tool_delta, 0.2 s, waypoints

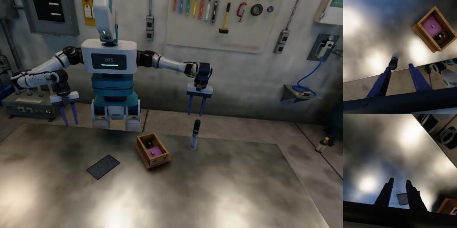R -487 677 844, 12 98 -17, 84 0 54, 37. L 187 586 901, -1 100 0, -99 -1 11, 54. Base. Camera 855, 5 56 83, 100 -9 0

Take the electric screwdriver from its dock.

R500500500499500501500 L493479502501500491500 B500500500
